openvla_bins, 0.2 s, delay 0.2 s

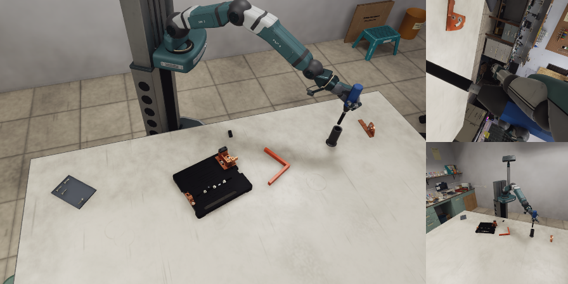R 545 -107 1159, 28 94 -22, 95 -24 20, 0, tips 64 96 79, 21 36 84, 5 29 70. Base. Camera 1047, 0 -65 -76

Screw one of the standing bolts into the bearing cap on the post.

127 130 126 126 129 128 0 128 128 128 128 128 128 128 128 128 128 128 128
